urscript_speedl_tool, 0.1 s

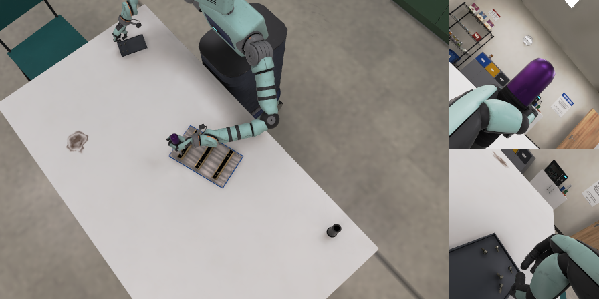R -646 1875 1331, -6 100 -3, -83 -7 -56, 1, tips 15 29 90, 15 49 92, 6 37 62. L -339 1714 689, -89 -16 42, 41 11 91, 0, tips 30 -52 87, 16 -29 66, 5 -26 63. Base. Camera 1909, -4 94 34, 100 5 0

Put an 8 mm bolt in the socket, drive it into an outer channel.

speedl(in_tool([0.000, 0.000, 0.000, 0.00, 0.00, 0.00]), a=5) # right
rq_move(252) # right
set_thumb([0.000, 0.000, 0.000]) # right
set_index([0.000, 0.000, 0.000]) # right
set_middle([0.000, 0.000, 0.000]) # right
speedl(in_tool([-0.015, 0.003, 0.001, 0.00, 0.00, 0.00]), a=5) # left
rq_move(255) # left
set_thumb([0.000, 0.000, 0.000]) # left
set_index([0.000, 0.000, 0.000]) # left
set_middle([0.000, 0.000, 0.000]) # left
set_base([0.000, 0.000, 0.00])
